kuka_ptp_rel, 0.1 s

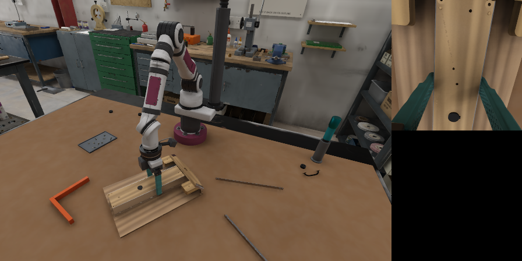R joints -4 39 111 -9 35 29, 381 29 36, 1 0 -100, 55 84 0, 64. Camera 785 337 599, -78 -30 -55, -39 92 4

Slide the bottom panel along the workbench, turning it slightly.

PTP_REL {A1 -0.04, A2 0.14, A3 0.02, A4 -0.07, A5 -0.20, A6 0.17}
GRIP(80.0)
